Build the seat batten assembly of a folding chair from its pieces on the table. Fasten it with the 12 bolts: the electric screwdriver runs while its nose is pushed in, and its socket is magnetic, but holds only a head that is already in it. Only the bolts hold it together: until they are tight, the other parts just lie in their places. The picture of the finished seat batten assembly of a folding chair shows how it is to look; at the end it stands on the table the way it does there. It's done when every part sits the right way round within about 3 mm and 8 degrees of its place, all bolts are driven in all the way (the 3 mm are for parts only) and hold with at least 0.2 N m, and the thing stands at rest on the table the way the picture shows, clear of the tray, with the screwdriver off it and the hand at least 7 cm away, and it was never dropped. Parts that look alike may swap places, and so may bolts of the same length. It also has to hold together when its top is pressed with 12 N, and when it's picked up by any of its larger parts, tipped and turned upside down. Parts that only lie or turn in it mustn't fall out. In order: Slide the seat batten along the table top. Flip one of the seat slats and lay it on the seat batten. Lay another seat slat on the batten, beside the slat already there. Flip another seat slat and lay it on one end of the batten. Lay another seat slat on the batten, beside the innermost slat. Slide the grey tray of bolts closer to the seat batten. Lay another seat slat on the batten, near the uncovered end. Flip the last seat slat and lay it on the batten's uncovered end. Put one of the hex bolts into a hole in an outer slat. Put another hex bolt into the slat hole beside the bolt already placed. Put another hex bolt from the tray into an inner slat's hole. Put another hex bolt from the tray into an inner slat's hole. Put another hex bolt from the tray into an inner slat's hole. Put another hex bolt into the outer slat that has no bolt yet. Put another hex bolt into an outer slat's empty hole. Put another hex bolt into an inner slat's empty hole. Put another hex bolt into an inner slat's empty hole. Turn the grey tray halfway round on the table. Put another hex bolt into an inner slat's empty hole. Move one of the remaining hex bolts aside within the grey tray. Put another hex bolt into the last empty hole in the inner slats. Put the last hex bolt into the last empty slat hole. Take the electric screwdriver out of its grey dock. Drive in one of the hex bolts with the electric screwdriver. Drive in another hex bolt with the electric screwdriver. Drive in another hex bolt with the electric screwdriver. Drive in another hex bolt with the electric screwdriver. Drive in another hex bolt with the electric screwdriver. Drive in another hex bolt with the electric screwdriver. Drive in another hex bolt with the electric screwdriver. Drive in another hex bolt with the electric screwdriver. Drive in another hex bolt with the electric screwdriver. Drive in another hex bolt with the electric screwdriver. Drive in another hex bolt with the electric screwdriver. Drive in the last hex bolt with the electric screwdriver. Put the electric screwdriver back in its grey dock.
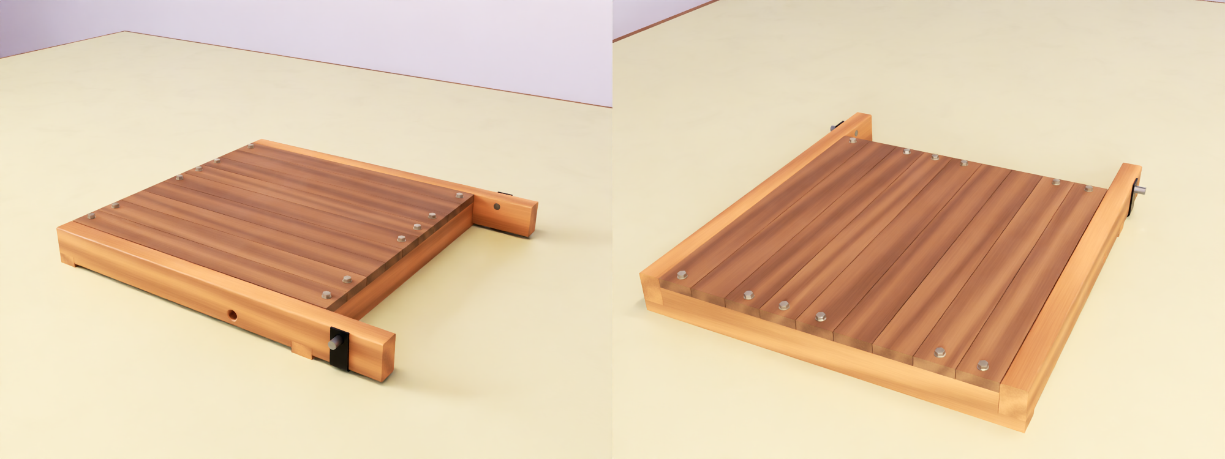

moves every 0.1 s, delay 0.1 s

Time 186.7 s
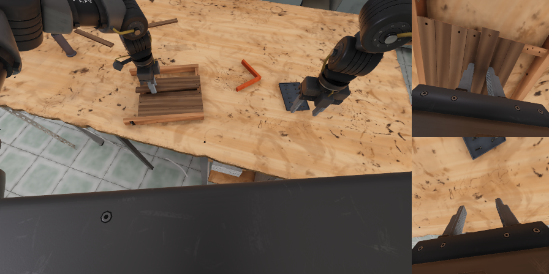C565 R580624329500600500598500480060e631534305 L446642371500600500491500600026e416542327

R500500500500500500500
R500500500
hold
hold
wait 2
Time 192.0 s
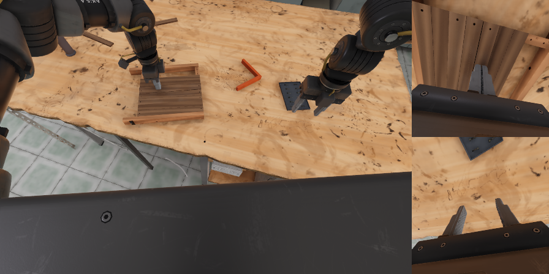C565 R580623330500600500598500480060e631533305 L451642373500600500491500600000e419546327

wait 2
L500503500
L500507500
L499509500
L499508501
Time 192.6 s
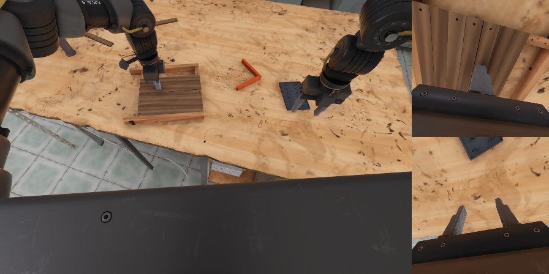C565 R580623330500600500598500480060e631533305 L451643373500600500491500600000e419547327

hold
hold
hold
hold
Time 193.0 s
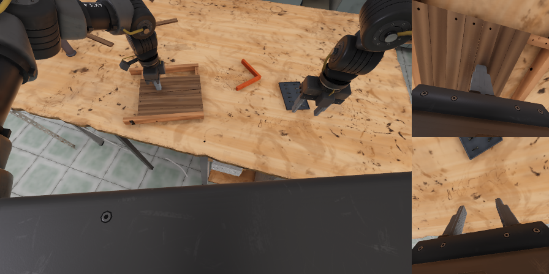C565 R580623330500600500598500480060e631533306 L451643373500600500491500600000e419547328

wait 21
L500503501
L502498501
L508498505
L514499508
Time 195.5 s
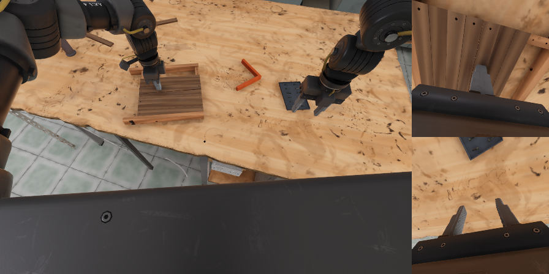C565 R580623329500600500598500480060e631533305 L452643373500600500491500600000e421547328

L515501508
L513502506
L506503503
L501503501
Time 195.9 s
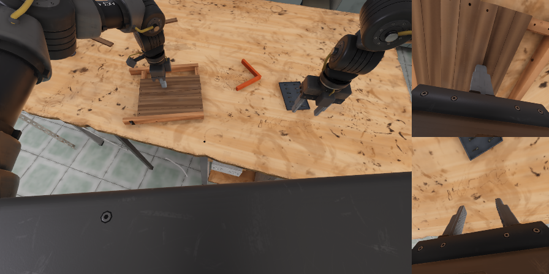C565 R580623330500600500598500480060e631533305 L457643376500600500491500600000e427548328

L499503501
L500503500
L500503500
L500502500
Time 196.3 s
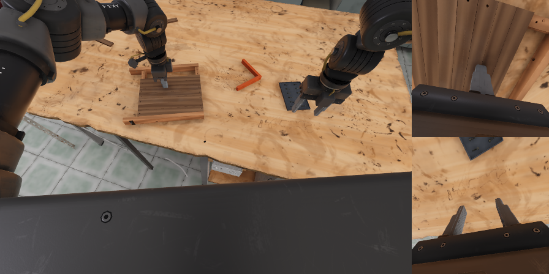C565 R580623330500600500598500480060e631533305 L457645377500600500491500600000e428550328

L500502500
L500503500
L500504500
L499505500
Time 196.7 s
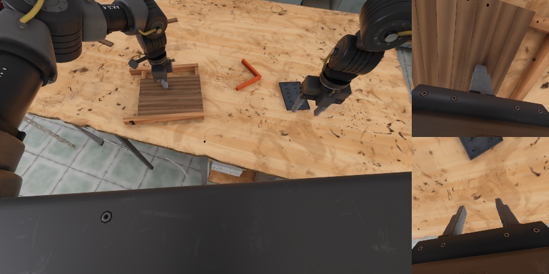C565 R580623330500600500598500480060e631533305 L457645377500600500491500600000e428550329

L498503499
L496501497
L490500494
L485499490
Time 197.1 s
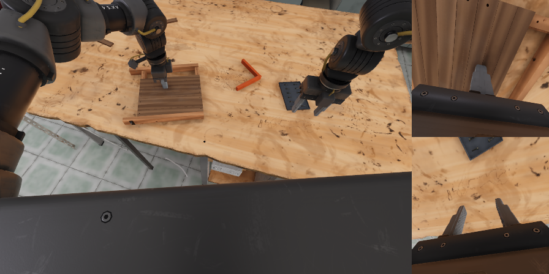C565 R580624329500600500598500480060e631533305 L456645376500600500491500600000e425549328

L485501490
L491503493
L496505497
L497507498
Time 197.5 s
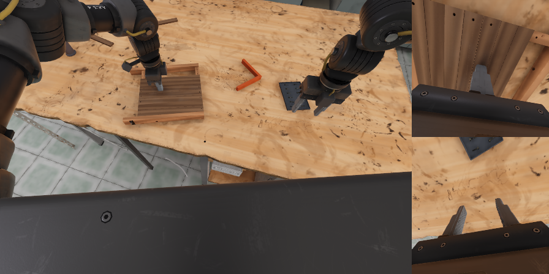C565 R580623330500600500598500480060e631533305 L452645373500600500491500600000e420549328

L497508498
hold
hold
hold
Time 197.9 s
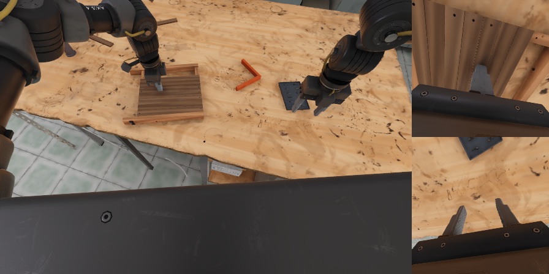C565 R580623330500600500598500480060e631533305 L452645374500600500491500600000e419549328

hold
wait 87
R500501503 L497506498
R502502508500499500500 L497502498
R504504516500497500500 L495496496499502500500
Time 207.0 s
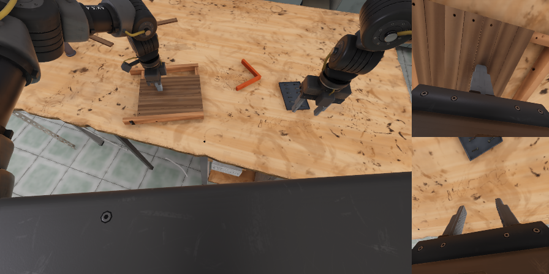C565 R581624331500600500598500480060e631533305 L451645373500600500491500600000e419549328

R506506525500495500500 L492488492500505500500e488485498
R508510534500494500500 L489481485500510500500
R510513541500493500500 L483479477500516500500
R512516545500492500503 L475482469500522500500
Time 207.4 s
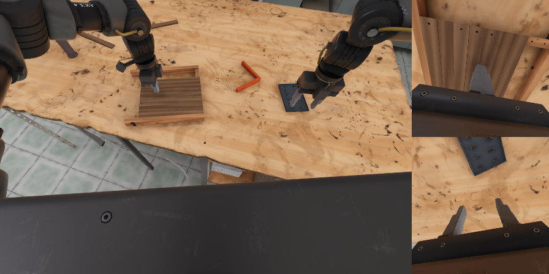C565 R584630344499600499599501488060e628537309 L447641367500600500505500600000e411544326

R514514547501492500500 L468484465500527500500
R514515545501492499525 L465487461499529500500
R514517542501493499500 L465487459499530500500e458479477
R512517535501494500528e480509515 L466488459499530500500
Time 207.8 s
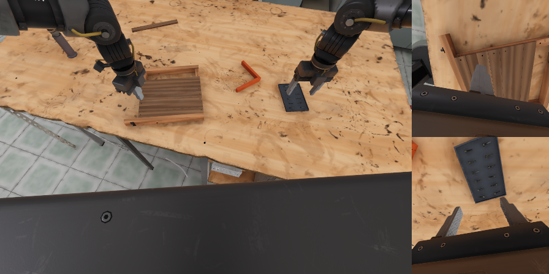C565 R590635363500600499600500500085e620541316 L433634352500600500543500590000e392534318

R509516526501495500500 L467490457499530500500
R505511517501497500511 L467489457500530500500
R502509507 L465491455499530500500e457498467
R500505502 L467489458499529500500
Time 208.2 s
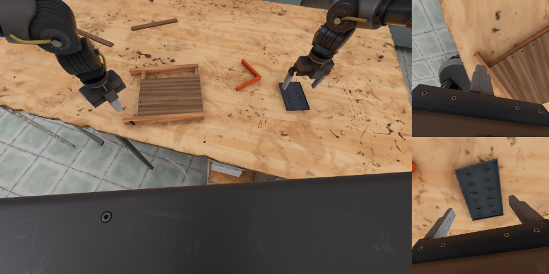C565 R592640370499600500600501504110e615542320 L419629334500600500577500564000e375528306

L469489463499527500500
L474490470500522501500
R501500500 L480493477500517500500
L487495486499511500500
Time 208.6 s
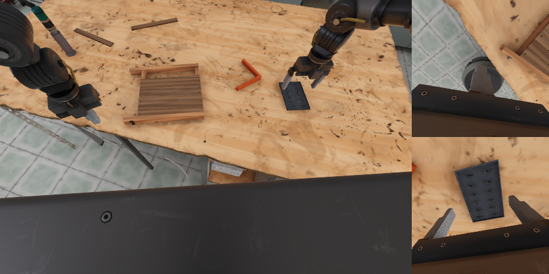C565 R592640371499600500600501504110e615543320 L409625322500600500593500538000e364527296

L494498494
L499500499
hold
hold
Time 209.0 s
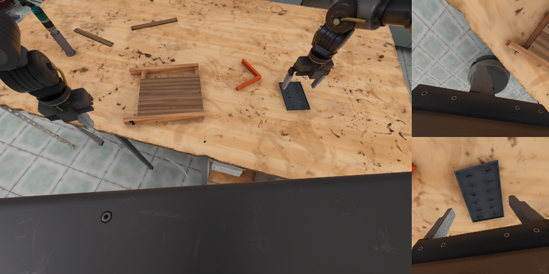C565 R592640370499600500600501504110e615542320 L407624319500600499595500531000e361527291

hold
hold
hold
hold
hold
hold
hold
hold
hold
hold
hold
hold
hold
hold
hold
hold
R500500500
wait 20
R500501500
R502506499
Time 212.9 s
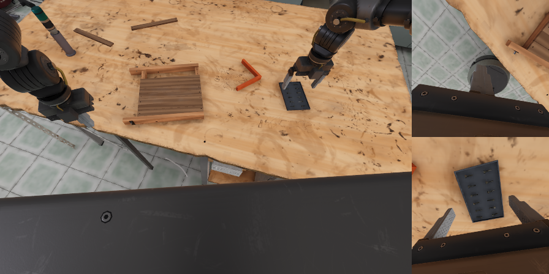C565 R592640371499600500600501504110e615543320 L407624319500600499595500531000e361527291

R503513499
R504519499
R502522499
R502521498500499499500
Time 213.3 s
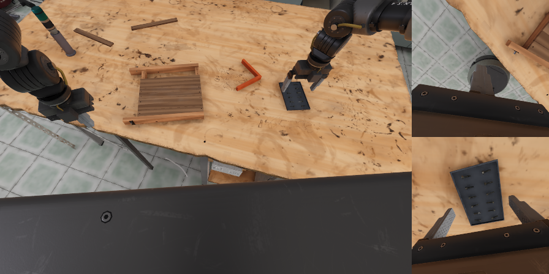C565 R594646370499600500600501504110e614547321 L407624319500600499595500531000e361527291

R501517499
R500511500
R500506499
R500503500
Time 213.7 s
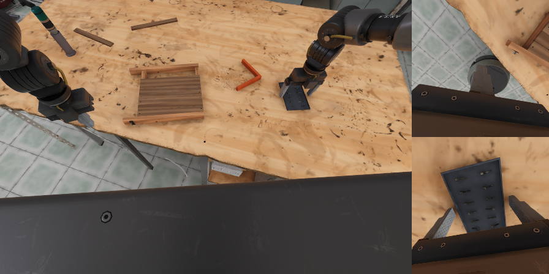C565 R594652370500600500600500505110e613550321 L407624319500600499595500531000e361527291

R500501500
hold
R500499500500500500470
hold
hold
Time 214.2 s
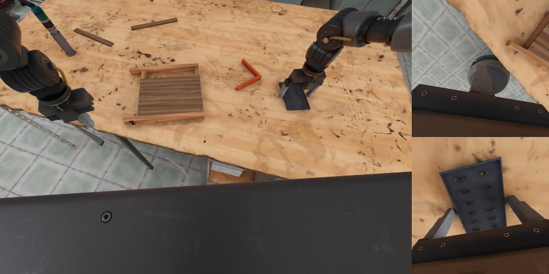C565 R594653370500600500600500505110e613551321 L407624319500600499595500531000e361527291

hold
hold
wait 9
R500500500
R500499500
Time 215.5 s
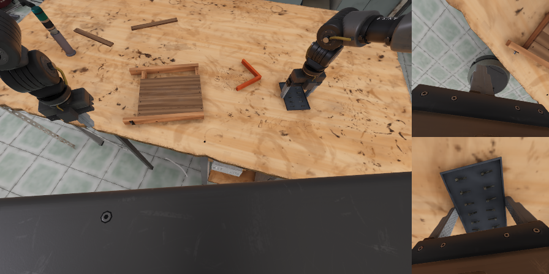C565 R594653370500600500600500505096e613551321 L407624319500600499595500531000e361527291

hold
hold
R500497499
R498496499500499500500
R495494498500497500500
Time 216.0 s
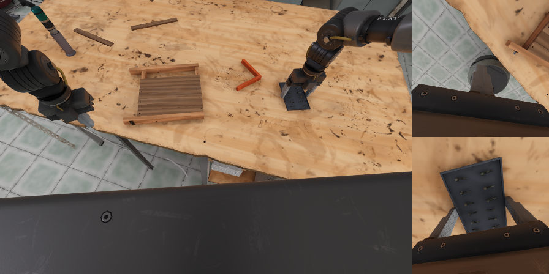C565 R594653369500600500600500505096e613550321 L407624319500600499595500531000e361527291

R490493497500494500500
R486492497500492500500
R483491496500490500500
R481492494500488500500
